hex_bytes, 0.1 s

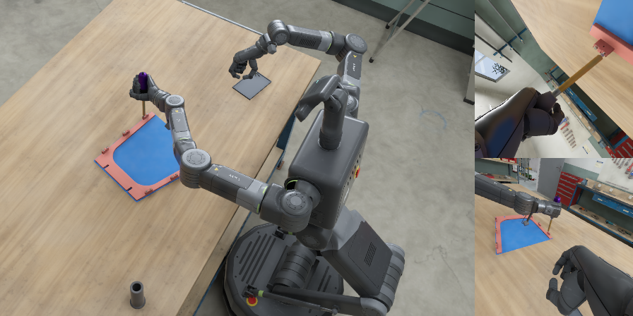R 187 1439 1415, -3 94 -35, -100 0 9, 0, tips 17 36 106, 19 58 108, 7 44 74, -10 40 66, -21 39 60. L -228 1465 1347, -99 9 8, -10 -15 -98, 0, tips 36 -63 103, 20 -35 71, 6 -34 71, -9 -30 67, -21 -29 65. Base. Camera 1631, 10 80 59, 99 -12 0

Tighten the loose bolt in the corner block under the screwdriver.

800800800800800800FE88008008008008008008008008008008008008008008008057F980A800800800FFF800800800800800800800800800800800800800800800800800800
